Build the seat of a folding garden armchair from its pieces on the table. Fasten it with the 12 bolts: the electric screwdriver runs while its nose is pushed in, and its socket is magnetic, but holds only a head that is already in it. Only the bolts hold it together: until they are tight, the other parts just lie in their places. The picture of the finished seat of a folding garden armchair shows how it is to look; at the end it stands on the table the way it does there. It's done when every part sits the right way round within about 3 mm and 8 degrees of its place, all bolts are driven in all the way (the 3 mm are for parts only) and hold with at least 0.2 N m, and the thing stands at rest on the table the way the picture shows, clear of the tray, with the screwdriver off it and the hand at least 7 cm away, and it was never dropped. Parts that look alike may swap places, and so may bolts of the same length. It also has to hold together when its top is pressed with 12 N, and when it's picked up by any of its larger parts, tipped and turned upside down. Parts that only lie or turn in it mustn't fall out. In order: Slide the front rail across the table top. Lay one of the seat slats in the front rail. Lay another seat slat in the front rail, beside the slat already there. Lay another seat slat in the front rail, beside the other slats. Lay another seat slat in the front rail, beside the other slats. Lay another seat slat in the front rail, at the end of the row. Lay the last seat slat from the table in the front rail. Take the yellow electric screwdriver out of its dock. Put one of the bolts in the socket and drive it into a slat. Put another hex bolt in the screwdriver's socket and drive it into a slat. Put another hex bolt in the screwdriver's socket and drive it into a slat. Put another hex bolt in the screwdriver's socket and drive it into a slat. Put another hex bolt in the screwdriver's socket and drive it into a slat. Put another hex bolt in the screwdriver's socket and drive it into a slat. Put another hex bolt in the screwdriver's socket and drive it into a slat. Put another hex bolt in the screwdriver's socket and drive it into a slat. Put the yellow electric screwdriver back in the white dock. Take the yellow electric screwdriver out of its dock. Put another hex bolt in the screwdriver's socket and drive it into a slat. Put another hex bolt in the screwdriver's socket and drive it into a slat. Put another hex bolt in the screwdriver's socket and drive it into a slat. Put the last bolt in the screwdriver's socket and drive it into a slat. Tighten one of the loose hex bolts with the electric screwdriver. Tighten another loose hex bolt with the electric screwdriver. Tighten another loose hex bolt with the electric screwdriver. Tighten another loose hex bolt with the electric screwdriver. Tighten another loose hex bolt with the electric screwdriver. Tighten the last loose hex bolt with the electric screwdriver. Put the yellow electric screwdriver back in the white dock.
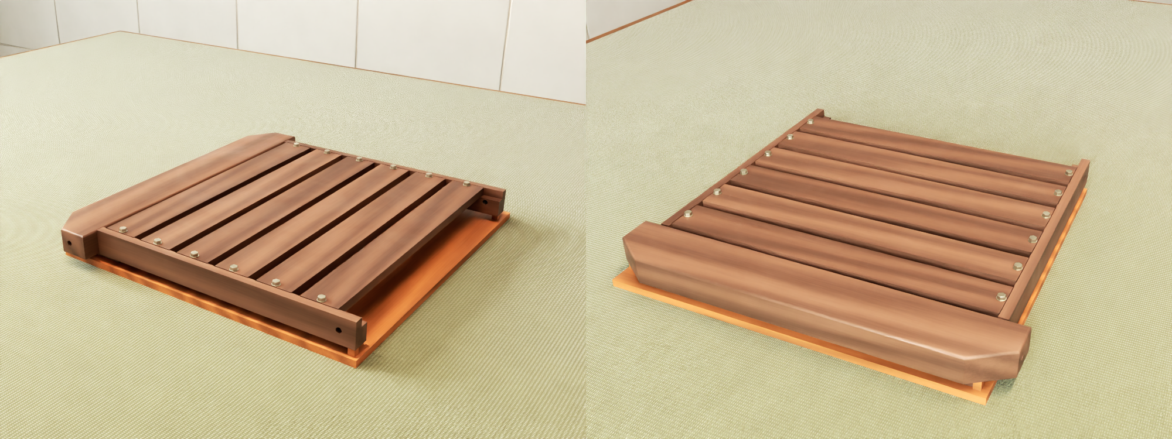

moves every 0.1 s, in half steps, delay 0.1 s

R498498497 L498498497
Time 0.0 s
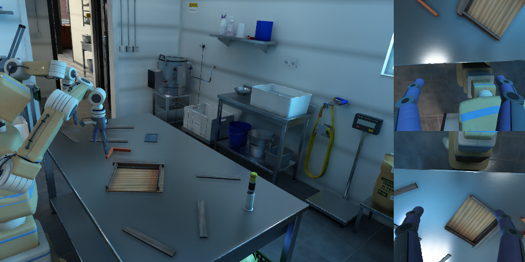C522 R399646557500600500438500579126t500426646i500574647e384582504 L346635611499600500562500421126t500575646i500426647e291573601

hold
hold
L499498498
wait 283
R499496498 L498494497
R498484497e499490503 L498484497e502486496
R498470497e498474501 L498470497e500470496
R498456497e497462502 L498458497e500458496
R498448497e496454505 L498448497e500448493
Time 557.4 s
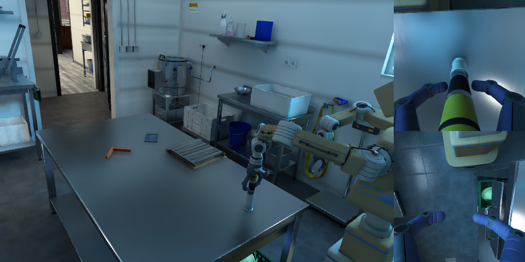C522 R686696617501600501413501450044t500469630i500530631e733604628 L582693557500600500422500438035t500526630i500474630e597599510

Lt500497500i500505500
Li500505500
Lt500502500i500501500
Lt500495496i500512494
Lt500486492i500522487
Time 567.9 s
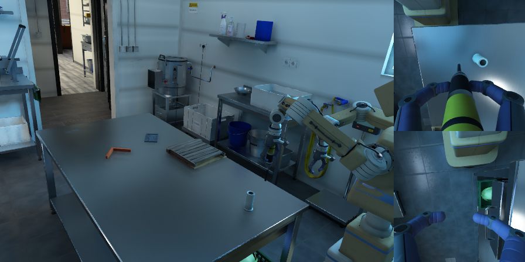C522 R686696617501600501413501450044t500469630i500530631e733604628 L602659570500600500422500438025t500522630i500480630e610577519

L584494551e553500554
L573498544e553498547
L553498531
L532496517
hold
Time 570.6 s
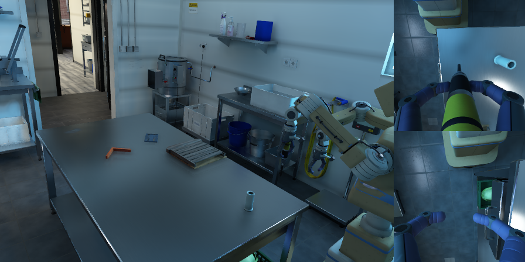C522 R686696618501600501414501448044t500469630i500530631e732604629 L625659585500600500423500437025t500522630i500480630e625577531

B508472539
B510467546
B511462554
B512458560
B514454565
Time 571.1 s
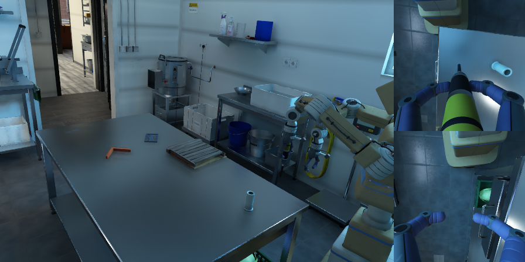C522 R680696625500600501423501436044t500469630i500530631e724604643 L625659583500600500433500426025t500522630i500480630e633577530

B516449572
B517447576
Li500530476 B518444579
B518442582
B519440585
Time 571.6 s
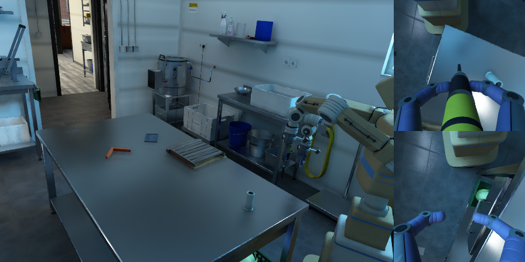C522 R668696634500600501442501418044t500469630i500530631e706604663 L625659580500600500455500411025t500522630i500480630e647577531

B519441585
B520440585
L502496496 B520440585
B519441585
B518443581
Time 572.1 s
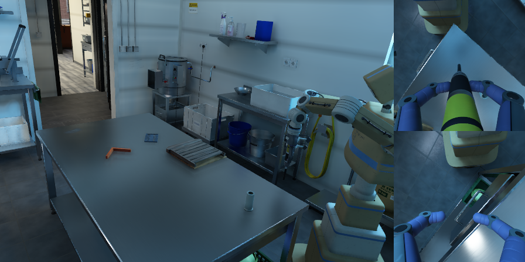C522 R651696641500600501471501404044t500469630i500530631e678604681 L627659576500600500485500401025t500522630i500480630e663577536

B518442581
B518445578
B516449573
B515452568
B513457562
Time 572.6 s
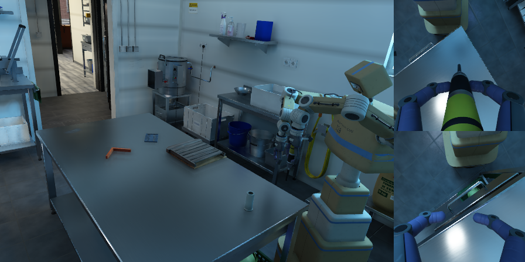C522 R634696643499600501499501400044t500469630i500530631e649604688 L630659574500600500513500401025t500522630i500480630e676577545

B512461555
B510466547
B508471541
B506476534
B505482525
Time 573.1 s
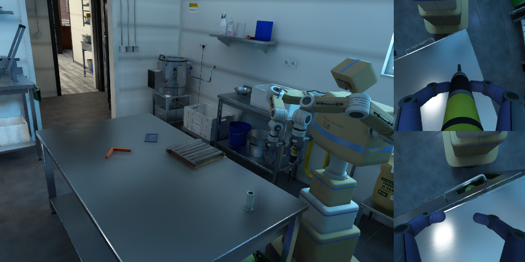C522 R623696641499600501518501402044t500469630i500530631e629604688 L632659572500600500532500405025t500522630i500480630e682577552

B504488517
B502494508
hold
hold
hold
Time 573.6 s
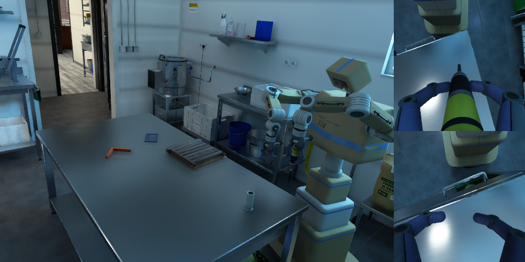C522 R619696640499600501523501403044t500469630i500530631e623604687 L632659572500600500537500407025t500522630i500480630e684576555

hold
hold
hold
hold
hold
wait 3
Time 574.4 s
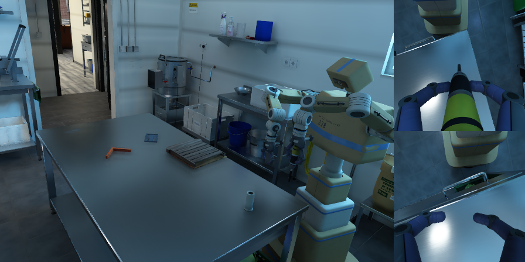C522 R620696640499600501523501403044t500469630i500530631e623604688 L632659572500600500537500407025t500522630i500480630e684577555

B501497501
B502491503
B504483505
B505475507
B507468509
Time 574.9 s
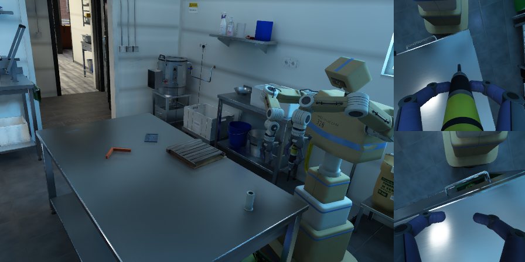C522 R617696642499600501524501403044t500469630i500530631e621604690 L631659574500600500538500407025t500522630i500480630e682577558

B509460512
B511453514
B512448516
B513443517
B515438518
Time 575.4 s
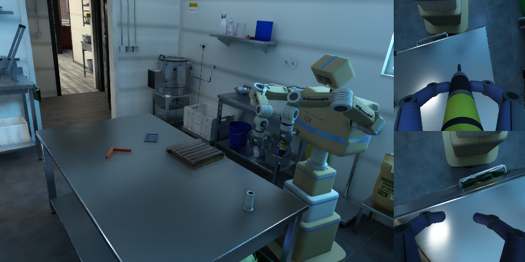C522 R603696657499600501529501404044t500469630i500530631e606604703 L620659590500600500542500409025t500522630i500480630e674577574

B516434519
B516431520
B517429521
B517428522
B517428522
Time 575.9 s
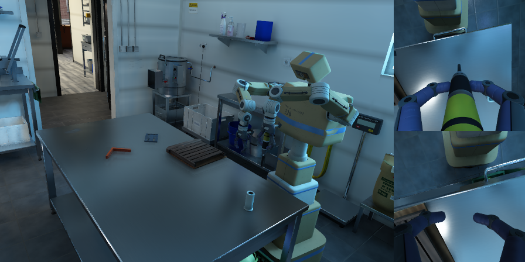C522 R582696678499600501536501407044t500469630i500530631e582604724 L603659612500600500549500413025t500522630i500480630e658577599

B517428521
B517429521
B516431520
B515435519
B515438518
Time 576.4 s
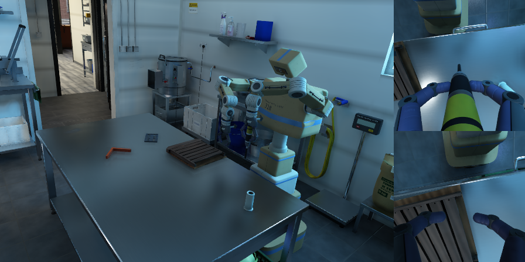C522 R560696696499600500542501409044t500469630i500530631e554604743 L586659632500600500555500416025t500522630i500480630e640577625

B513444517
B512449515
B510457513
B509463511
B507470509
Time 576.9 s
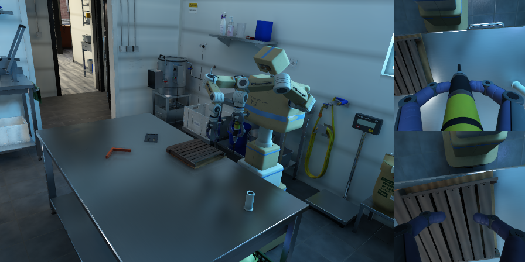C522 R539696710499600500548501412044t500469630i500530631e531604757 L569659648500600500560500420025t500522630i500480630e624576644

B505477507
B503486504
B501493502
B498495504
B495491511
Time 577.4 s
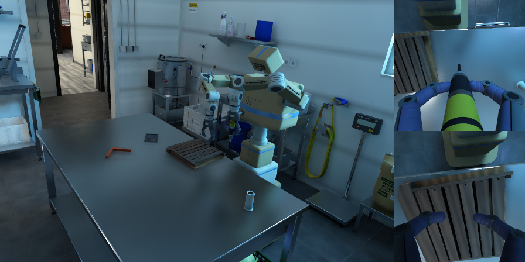C522 R533696714499600500549501413044t500469630i500530631e523604761 L564659653500600500561500421025t500522630i500480630e618576650

B492483520
B489474529
B486466537
B484460544
B482454551
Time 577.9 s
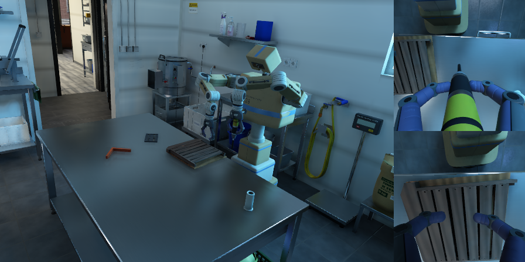C522 R533696718499600500558501418044t500469630i500530631e519604764 L570659660500600500569500427025t500522630i500480630e623576661

Lt500481490 B480449556
B478445560
B477441564
B476438567
B476438567
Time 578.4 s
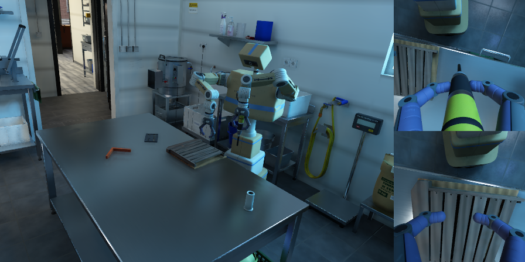C522 R532696726499600500574501432044t500469630i500530631e509604767 L580659677500600500583500444025t500522630i500480630e632577688

B476438567
B477440565
B478442563
B479447558
B480451554
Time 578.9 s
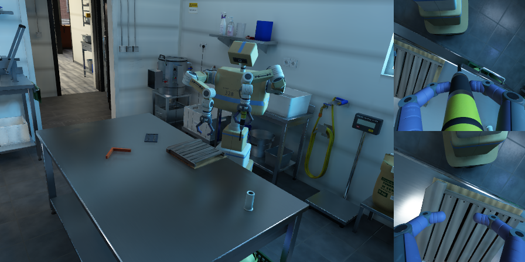C522 R528696734499600500587501452044t500469630i500530631e496604769 L587659698500600500594500465025t500522630i500480630e634577722

B482456548
B485463540
B488470533
B491479523
B494486515
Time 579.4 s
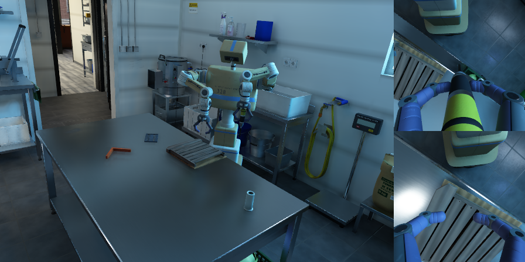C522 R525696739499600500594501465044t500469630i500530631e488604769 L588659712500600500598500479025t500522630i500480630e631577744

hold
hold
hold
hold
hold
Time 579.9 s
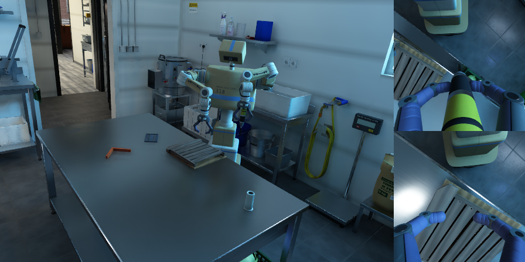C522 R525696740499600500594501467044t500469630i500530631e486604769 L589660714500600500598500481025t500522630i500480630e630577748

hold
hold
hold
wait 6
R499496503499498498500 L500496504499502503500
R496496498498482494500 L496494505499516510500
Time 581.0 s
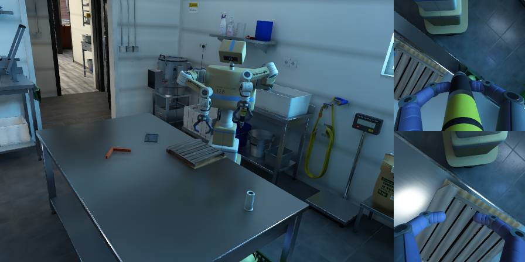C522 R525696740499600500594501467044t500469630i500530631e486604769 L589659714500600500598500481025t500522630i500480630e631577748

R494496490497464488500 L490492506499532517500
R491496487495450484500 L485492507499542524500
R489496486493442481500 L482492509498550530500
R488496484490440480500 L482492509494552532500
R488498484489438479500 L480492510490552533500
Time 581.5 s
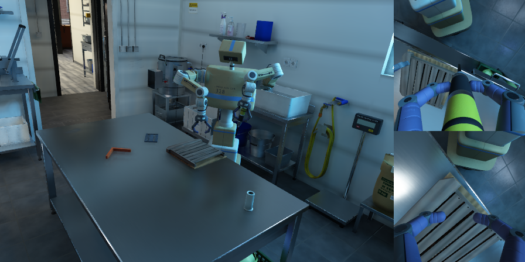C522 R523696737508600498599492494044t500469630i500530631e479604771 L586659715486599501590513458025t500522630i500480630e641577746

R489496486485438481500 L480492510486550535500
R489496486484440482500e474498514 L480492510485550533500
R490496485481440481500 L482494509483550532500e547520496
R489496483480442480500 L482494509478548533500i500530477
R489494483475442480500 L479492508475546535500
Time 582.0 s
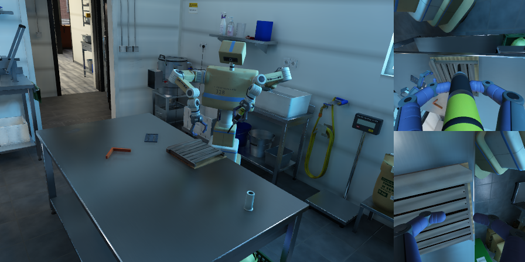C522 R520696732529596496582478553044t500469630i500530631e471604775 L579658717457590505551528418025t500522630i500480630e655582745

R490500488474442481500 L480500513475544535500
R498496485472444482500 L476498511474542533500
R499498484469444482500 L471502511469540534500
R508496483468446483500 L461510510469536534500
R517496482468450483500 L455518512472532530500
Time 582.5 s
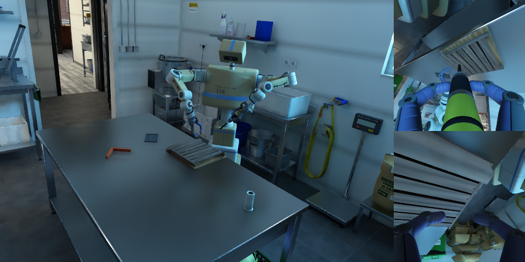C522 R519695727547588494540485591044t500469630i500530631e466605778 L572658719434574507507515401025t500522630i500481630e666590744

R540496484474462486500 L458522508481520519500
R556496488483476492500 L468520506491508508500
R558498494491490496500 L483510504
R546498497
R525498503
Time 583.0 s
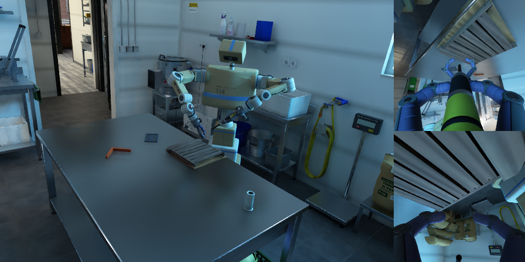C522 R530695723557582493510501599044t500469630i500530631e470609775 L562663720424565508490500401025t500522630i500481630e663598742

R509496504500500500500 L500496504
hold
hold
R499498503
hold
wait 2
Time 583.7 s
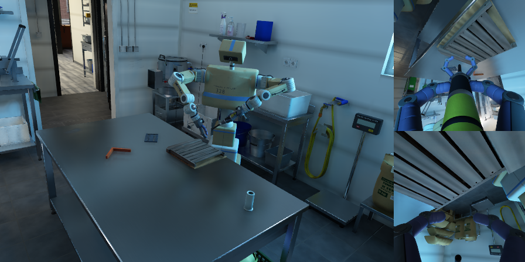C522 R533695723557582493510501599044t500469630i500530631e471609775 L562663720424565508490500401025t500522630i500481630e663598742

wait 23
Rt500501500i500499500
R482496505 L513488501
R457496506t500503500i500497500 L526476500e515484509
R429498512499498503500t500504499i500497499 L544462498
R411502521498498508500t500507498i500492497 L556456498
R398504527500496514500t500509497i500488495 L556478495
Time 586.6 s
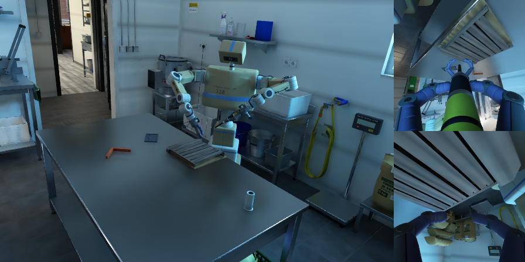C522 R522695724556582493510502600038t500473629i500528630e467609777 L569658720424565508490500401025t500522630i500481630e667595744

R397510532500494519500t500509497i500487495e470492524 L545516493
R398512534500494522500t500507498i500490497e470500524 L528536492500500500500e508520497
R399512536500494522500t500506499i500493498 L513532494
R400508533500494522500t500505500i500495500e478496521 L502512499
R402514536501494523500t500505500i500496500 L502510503499500498500e494506494
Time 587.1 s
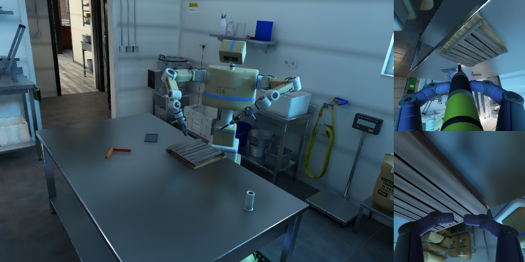C522 R495699733542591494505504600012t500484626i500513625e457606785 L577663717424565508490500400025t500522630i500481630e674596746

R404510535501494523500t500496504i500506506e481506519
R403506531501494523500t500497504i500505506
R400516537502494522500e481518519
R403512533501494523500t500502501i500499502
R399514536501494523500t500503499i500497499e485512517
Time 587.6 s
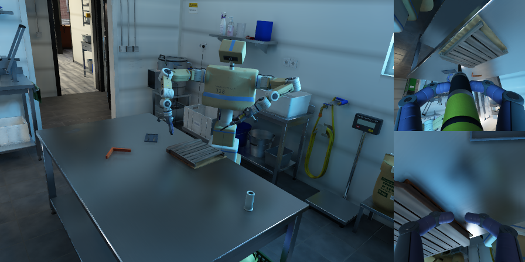C522 R468703741524597497499504600016t500484630i500516631e451607792 L577663717424565507490500400025t500522630i500481630e674597745

R399510536501494523500t500506497i500492496e486514516
R403512538502494522500t500508496i500489494
R409514536502494522500t500508496i500488493e490516514
R426512528502494518500t500506497i500491495
R452504518500496512500t500505499i500494498
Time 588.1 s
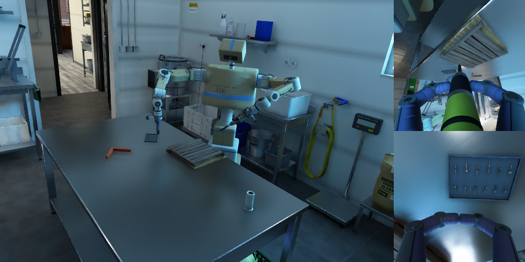C522 R442707751505600499493501600000t500492626i500506626e446609798 L577664717424565507490500400025t500522630i500481630e674596745

R473498510t500496503i500506505
R492498505500500504500t500496504
hold
hold
Rt500499500
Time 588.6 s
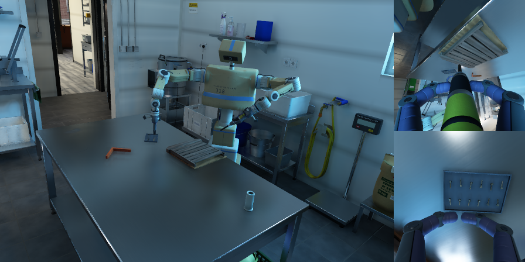C522 R437708752501600499491501600005t500489630i500510630e445610800 L576663717424565507490500400025t500522630i500481630e674597745

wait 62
Lt500481489
hold
hold
hold
hold
hold
hold
hold
hold
hold
hold
hold
hold
hold
hold
hold
hold
hold
R504508502 L488498508i500530478
R505526504501502502500 L466500517
R505540504 L441502526
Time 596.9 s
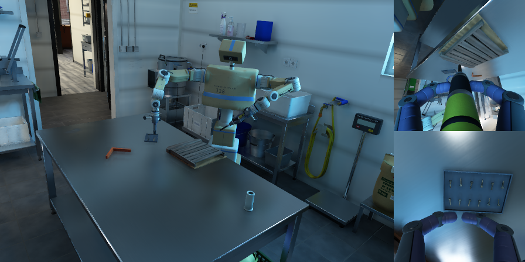C522 R437708752501600499491501600006t500488630i500511630e445611799 L576663718424565507490500400025t500522630i500480630e673597745

R502542503 L419502533
R502538503 L410504538
R502534503 L407504540e421504479
R504522502 L406506543
L403504541
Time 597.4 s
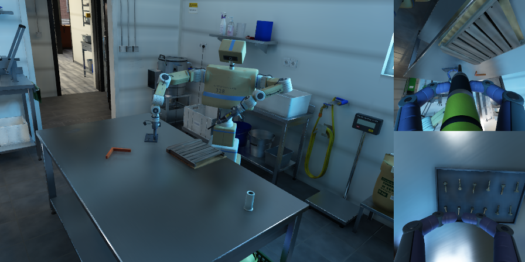C522 R438720753500600500492500600006t500488630i500511630e448617797 L552665727425565508490500401025t500522630i500481630e658598740

L404506542500500500500
L407506540
L411506540e407510507
L413506539
L431504530
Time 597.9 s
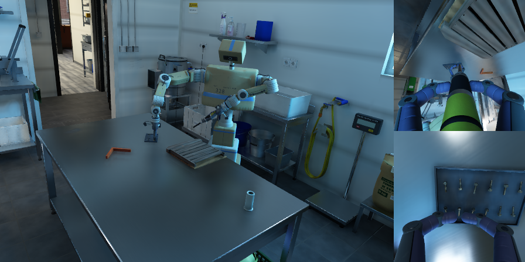C522 R438721753500600500492500600006t500488630i500511630e448618797 L527668737425566508489500401025t500522630i500481630e635601739

L453498523
L478496514
L494496506
hold
hold
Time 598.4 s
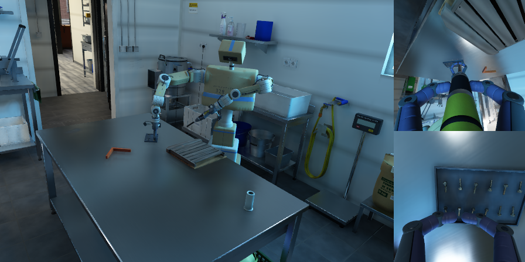C522 R438721752500600500492500600006t500488630i500511630e447618797 L518669741425565508490500401025t500522630i500481630e624603741

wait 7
R502500503
R502502503
R504502502
R503502501
R501500502
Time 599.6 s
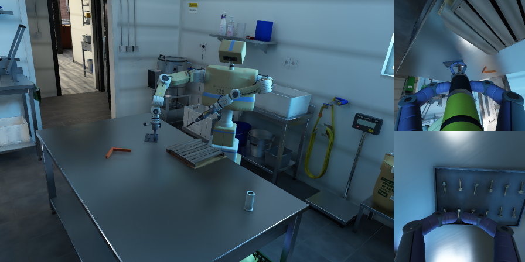C522 R438722753500600500492500600006t500488630i500511630e448619797 L518669741425565508490500401025t500522630i500481630e624603741

R500498504t500505501i500496501
hold
Ri500496501
R502498503t500501500
Rt500501499i500497499
